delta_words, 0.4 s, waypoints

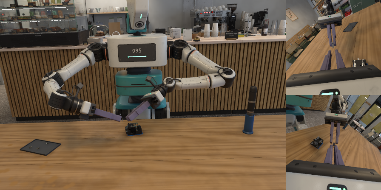R -126 424 929, 86 45 23, 41 -36 -84, 7. L -74 433 950, -72 40 -57, -43 39 82, 17. Base. Camera 552, -1 33 95, 100 4 0

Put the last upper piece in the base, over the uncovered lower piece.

R right 8 up 2 away 8 tipaway 14 cw 8 tipleft 10 close 2 L right 47 up 34 away 5 tipaway 18 ccw 9 tipleft 8 open 39 B500500500
